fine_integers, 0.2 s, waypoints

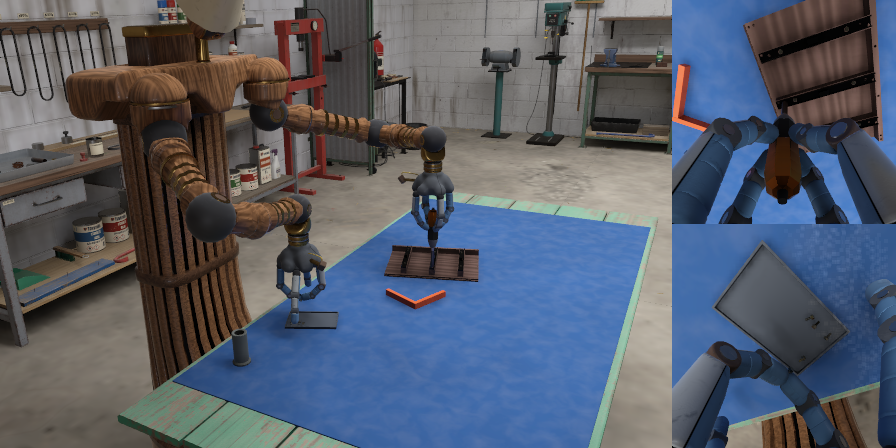R 405 -85 52, 0 0 -100, -92 -40 0, 0, tips 0 -8 161, 118 0 176, 0 8 162, -118 0 176. L 638 353 181, 3 -2 -100, -71 71 -3, 25, tips 0 21 179, 22 0 178, 0 -23 179, -22 0 179. Base. Camera 1338 -1448 866, -48 81 -33, 87 50 -3
40454,-8543,5188,-26258,17234,17,0,0,-763,16140,11809,0,17595,-3,818,16239,-11809,13,17582,63756,35288,18088,-11986,28860,-413,2463,0,2095,17948,2161,-3,17805,-41,-2327,17898,-2159,14,17863,0,0,0

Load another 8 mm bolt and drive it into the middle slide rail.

40422,-8515,5209,-26254,17229,5,0,0,-613,16077,11820,0,17586,-3,276,15889,-11851,12,17564,63700,35339,19459,-11982,28850,-451,957,400,-629,16323,-929,113,15809,39,1558,15196,662,-17,16102,3,6,2
